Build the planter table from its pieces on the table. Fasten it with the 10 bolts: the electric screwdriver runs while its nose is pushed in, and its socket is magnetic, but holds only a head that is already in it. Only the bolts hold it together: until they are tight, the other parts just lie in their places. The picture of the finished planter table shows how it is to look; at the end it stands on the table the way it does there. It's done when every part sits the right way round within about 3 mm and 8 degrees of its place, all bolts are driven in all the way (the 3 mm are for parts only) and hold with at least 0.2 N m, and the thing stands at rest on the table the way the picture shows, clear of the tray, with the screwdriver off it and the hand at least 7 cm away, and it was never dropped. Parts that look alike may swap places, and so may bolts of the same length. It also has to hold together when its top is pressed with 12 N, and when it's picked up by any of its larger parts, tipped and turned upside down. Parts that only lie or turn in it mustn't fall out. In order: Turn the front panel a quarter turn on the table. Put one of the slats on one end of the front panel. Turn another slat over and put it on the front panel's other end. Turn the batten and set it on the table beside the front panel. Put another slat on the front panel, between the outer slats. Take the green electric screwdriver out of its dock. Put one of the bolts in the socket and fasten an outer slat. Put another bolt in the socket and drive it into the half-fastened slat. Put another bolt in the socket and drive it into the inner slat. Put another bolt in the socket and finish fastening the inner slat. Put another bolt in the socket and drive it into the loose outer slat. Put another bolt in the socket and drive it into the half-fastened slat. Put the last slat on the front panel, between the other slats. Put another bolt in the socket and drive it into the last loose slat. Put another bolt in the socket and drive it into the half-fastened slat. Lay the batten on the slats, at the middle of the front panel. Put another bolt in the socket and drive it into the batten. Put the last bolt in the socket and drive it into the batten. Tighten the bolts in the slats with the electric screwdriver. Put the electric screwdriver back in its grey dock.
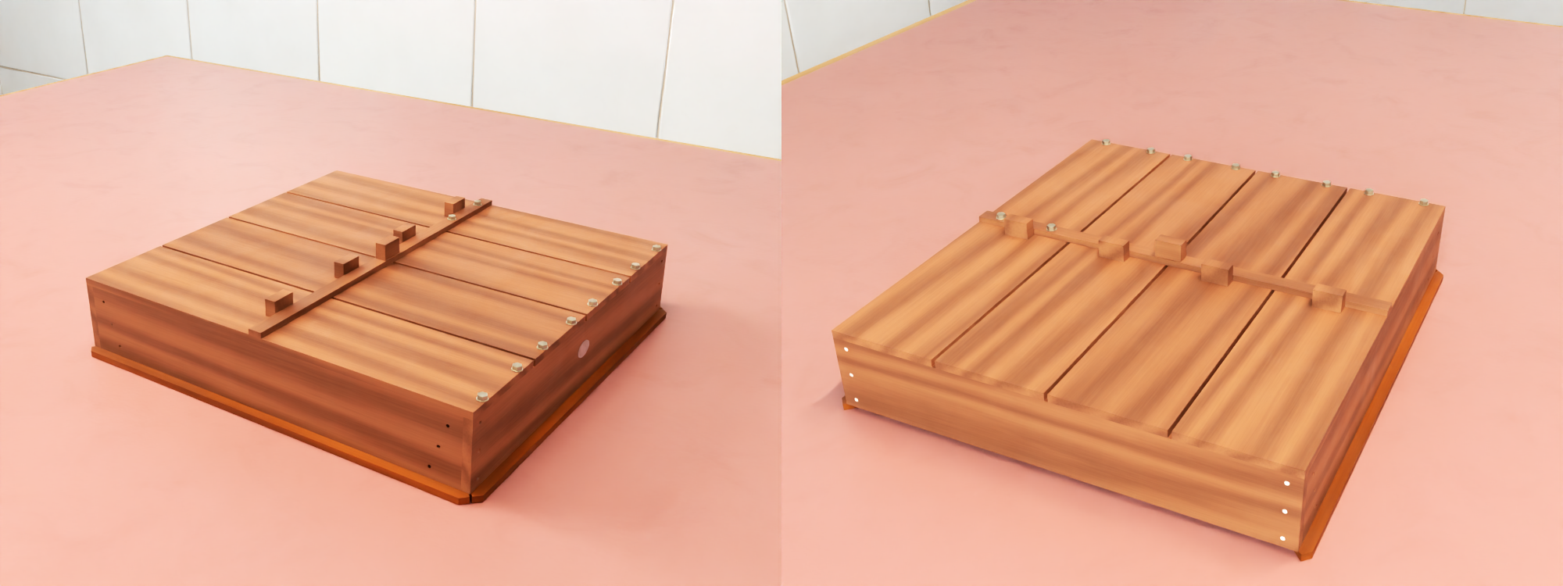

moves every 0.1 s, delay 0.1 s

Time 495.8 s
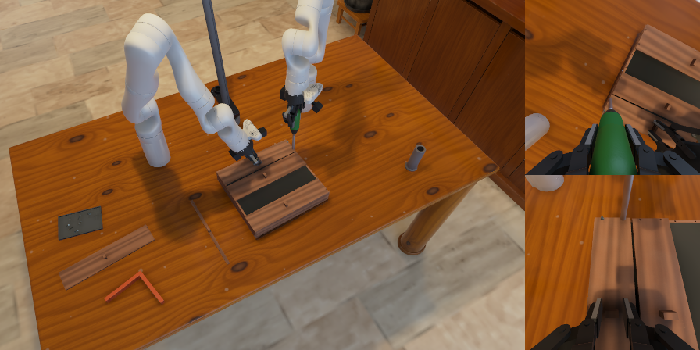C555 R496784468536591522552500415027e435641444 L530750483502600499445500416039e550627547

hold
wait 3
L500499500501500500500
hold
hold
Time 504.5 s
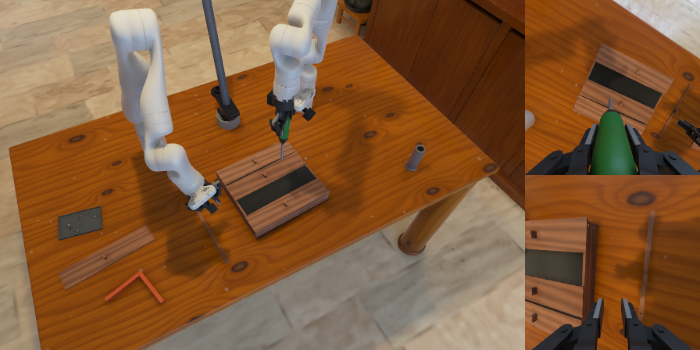C555 R459774411528595512421530447022e426636448 L518728454499600498445498416039e550631526

R456502473504517504500
R454501476503517503500e494505485
R453501479503516503500
R452501480503516503500
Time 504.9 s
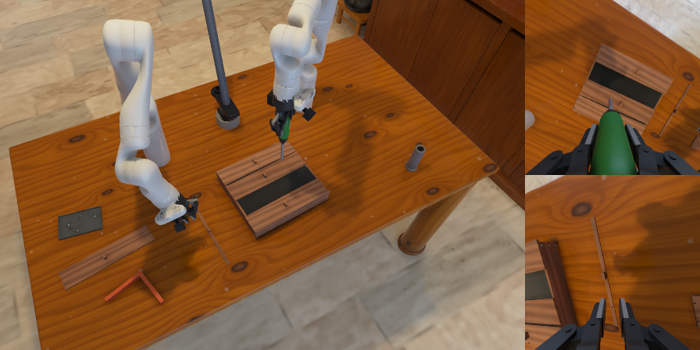C555 R440775399526596511408528472018e423638441 L518728454499600498445498416039e550631526

R451502481503516503503
R450502484503516503500
R450502488503516503495
R450502493503517503500
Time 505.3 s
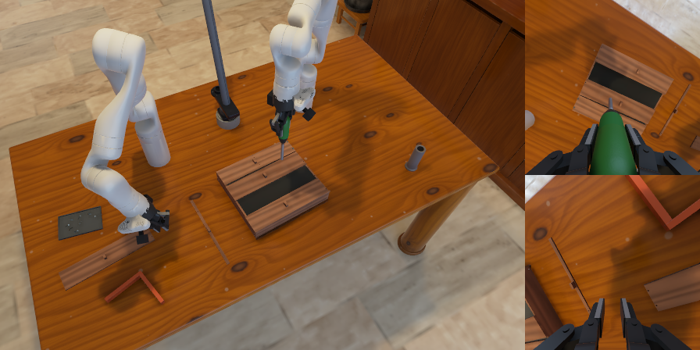C555 R419776391525596509403525496021e418641433 L518728454499600498445498416039e550631526

R450502496503518503500e488506487
R450502500503518503500
R450503501503518503500
R449503503503519503500
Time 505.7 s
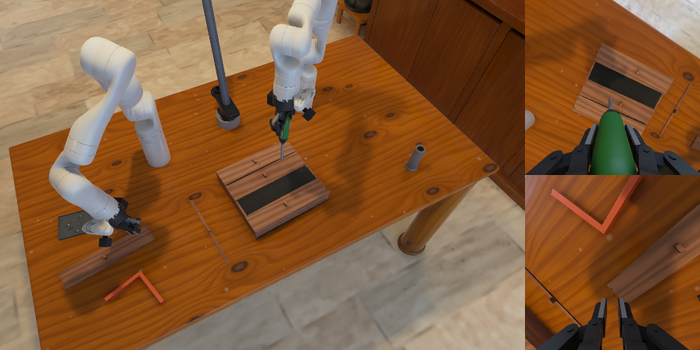C555 R397777390523597507405521523015e412643428 L518728454499600498445498416039e550631526

R448503505503520503500
R448502509503522503500
R450500513504524503497e483507488
R452500516504526503500
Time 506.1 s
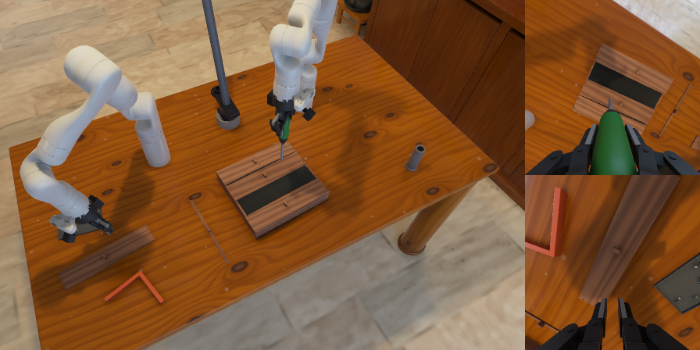C555 R375777392521598505416515552015e404646422 L518728454499600498445498416039e550631526

R453501517504528503495
R455502519504530503500
R458503521504533503500
R462503522504535503500e487509490
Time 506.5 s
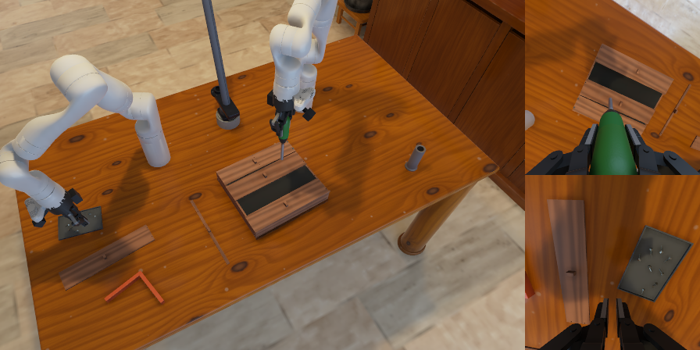C555 R354778400519598503444508583010e396649418 L518728454499600498445498416039e550631526

R466503522503535503500
R472506520503532503500
R477509517503528502503
R486517512502519501500
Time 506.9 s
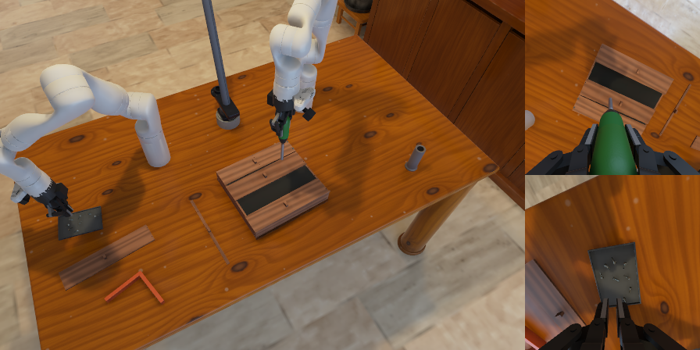C555 R339779409515599499492503600010e389653414 L518728454499600498445498416039e550631526

R492523507501510501500
R499526503501504501495
R499522501500501501500e494514488
R500516500
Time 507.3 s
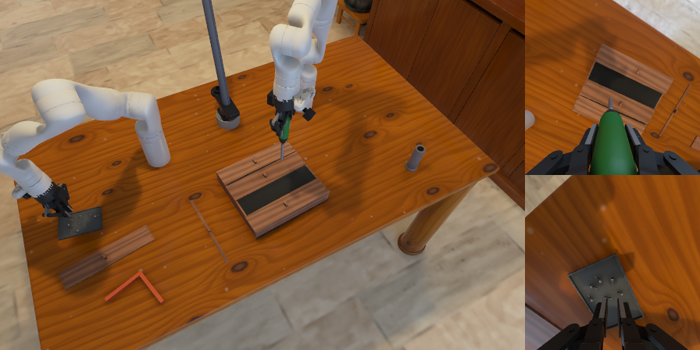C555 R335789413514599498512500599013e384659409 L518728454499600498445498416039e550631526

R500509500
R500503499
R500501500
hold
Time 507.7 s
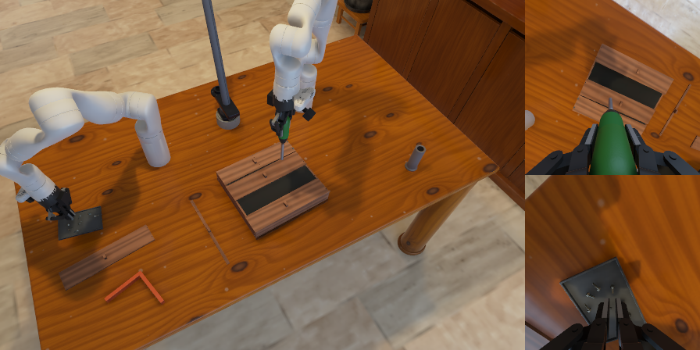C555 R335793413514599498512500599008e382662406 L518728454499600498445498416039e550631526

hold
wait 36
R500500500500499500500
R500502500500496501500
R500504500500491502500
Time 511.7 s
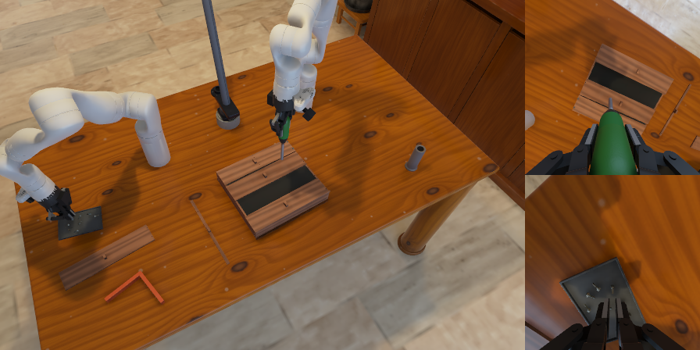C555 R335793413513599498510501599008e382662406 L518728454499600498445498416039e549631526

R500508501500484504500
R500510501500480505500
R500510501500486504500
R501507501500494502500
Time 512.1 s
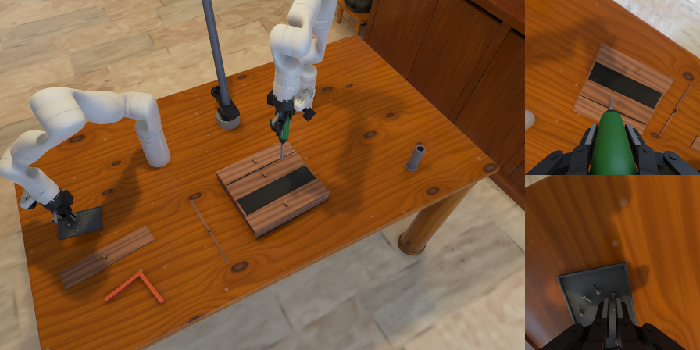C555 R335797413508600501487500599008e383662406 L518728454499600498445498416039e550631526

R500505501
R500503500
R500501500500500500500
R500501500500500500495
hold
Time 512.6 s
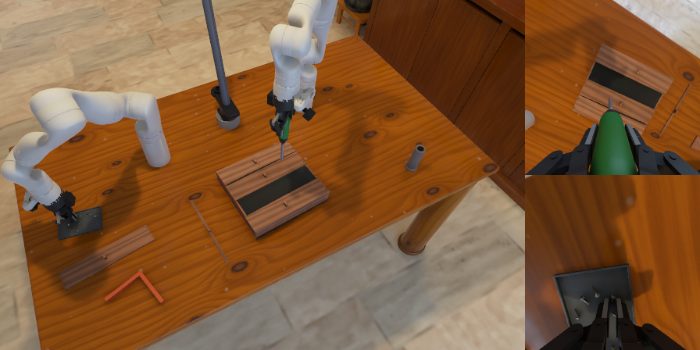C555 R335799413507600501484500599008e383662406 L518728454499600498445498416039e550631526

hold
R500498500
hold
R500502499
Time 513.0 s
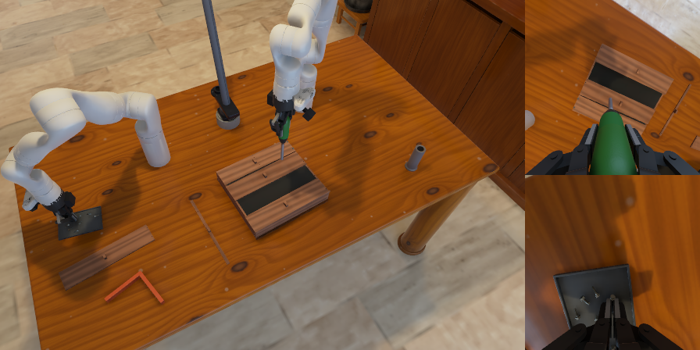C555 R335798413507600501484500599002e383662406 L518728454499600498445498416039e549631526

hold
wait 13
R500500500
R500498500
R500493500
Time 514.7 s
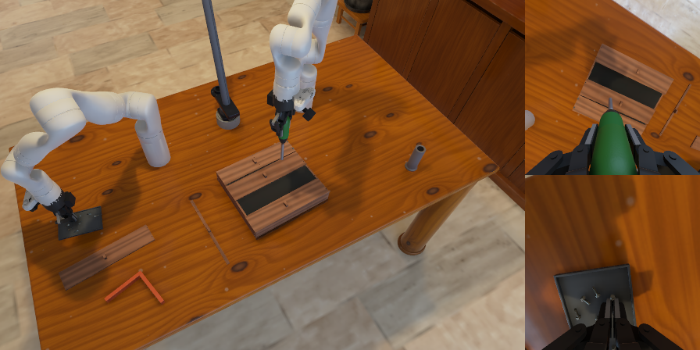C555 R335799413507600501484500599002e383662406 L518728454499600498445498416039e549631526

R500483500
R502477499501498499500
R506476495501493499500
R513480491503486497500
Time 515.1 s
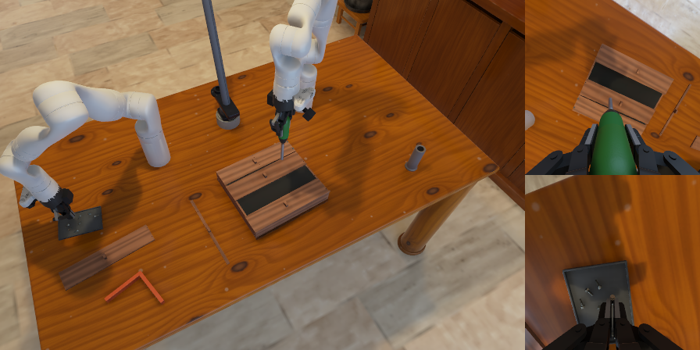C555 R335792413507600501483500599002e386658409 L518728454499600498445498416039e549631526

R522485486504478495500e519498500 L500499500499500500500
R529491481505472493500
R535495478505469492500
R539496477505468490500
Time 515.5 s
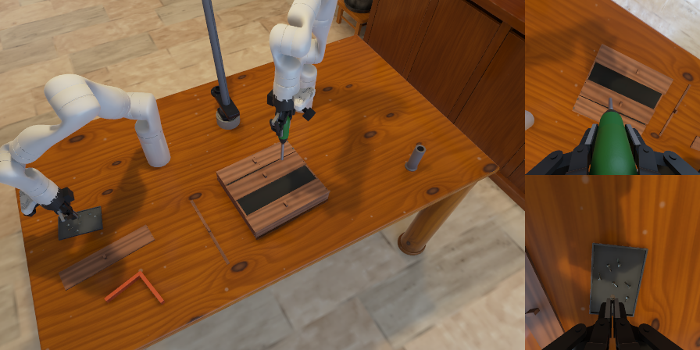C555 R344785407512599508455498589002e394656410 L518728454499600498445497416039e549631527

R542496477504469489500
R545497479503471489500
R547497482502473489500
R549498485502475488500
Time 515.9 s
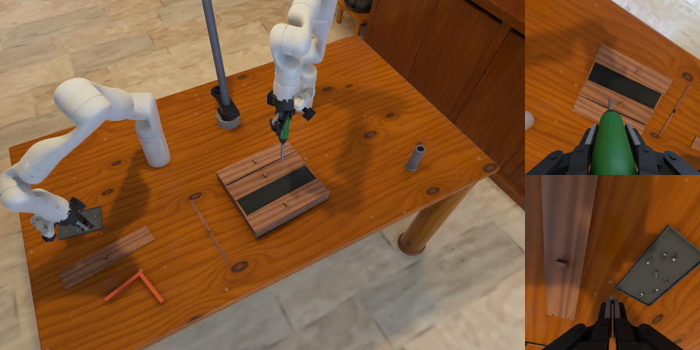C555 R362783398520596522419503559002e399657409 L518728454499600498445497416039e549631527

R550498488501476488500e514505496
R552499491501477488500
R551498492500479488500
R551498495500480488500
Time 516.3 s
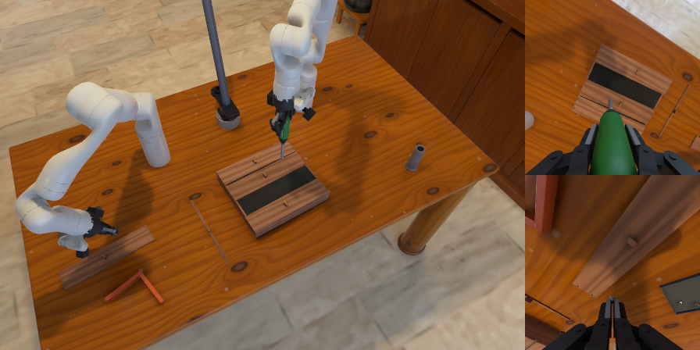C555 R384782392525591532405517526002e406659408 L518728454499600498445497416039e549631527

R552497500500481488500
R552497503500481488500
R551496505500482487500
R550496507499482487500
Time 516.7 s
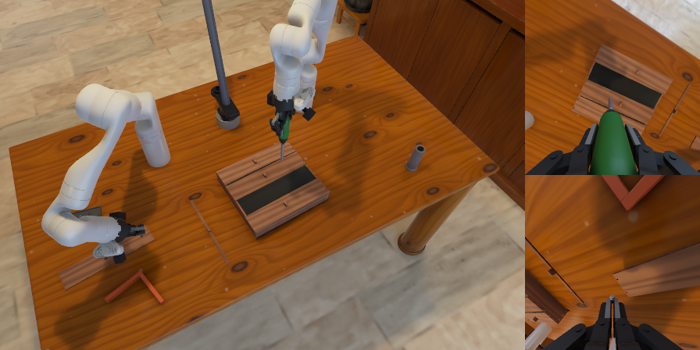C555 R406781391530586541406534497002e411659408 L518728454499600498445497416039e549631527

R548496510499483486500e511501501
R547496513499483485500
R547498516498483485500
R546498519498482484500
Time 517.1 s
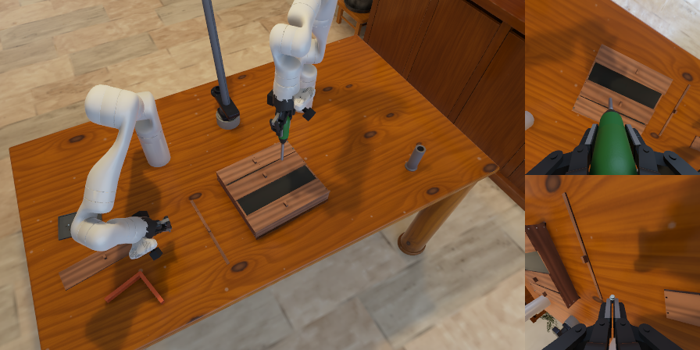C555 R427780395535580548419552472002e415659408 L518728454499600498445497416039e549631527

R546497522498482483500
R544497524498482483500
R543496526497482481500
R541495527496482480500e504502499
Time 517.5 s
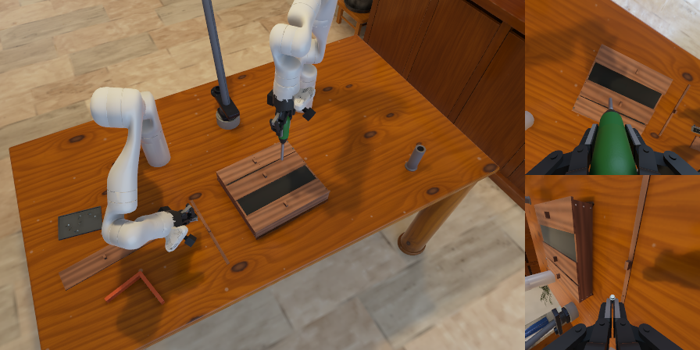C555 R447779404539573556445567451002e418660409 L518728454499600498445497416039e549631527

R538495529496482479500
R535495529496482478500
R531496529496484477500
R529496528496484477500
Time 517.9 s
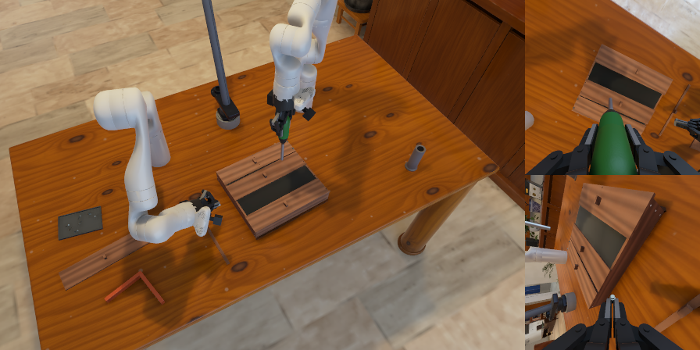C555 R464777416543564564484575436002e419661408 L518728454499600498445497416039e549631527

R527496526495485477500e499509492
R526496524495485476500
R527496522495486475500
R531496518494486474500
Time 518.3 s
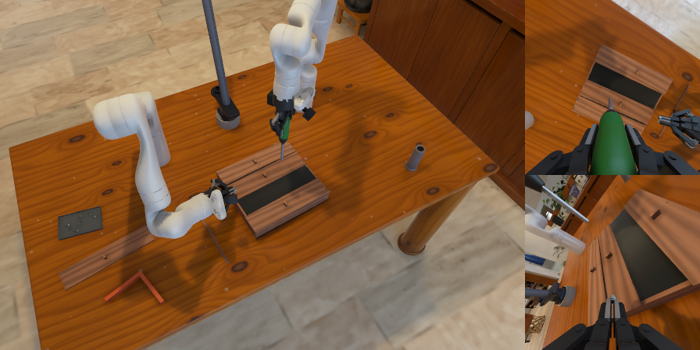C555 R477775428547553571526568432002e419665404 L518728454499600498445497416039e549631527

R535496515494486473500
R539497513494487472500
R543497511493488471500
R545496510493490471500e512530485
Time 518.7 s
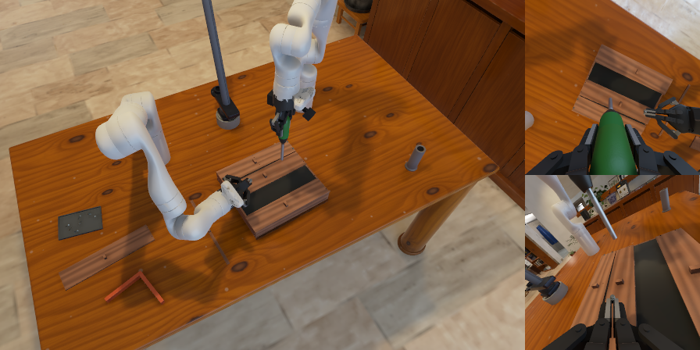C555 R492774435550540577564543436002e419675397 L518728454499600497445497416039e549631527

R545495510494491473500
R541496512495493477500
R533498517496496485500
R524499520498499492500
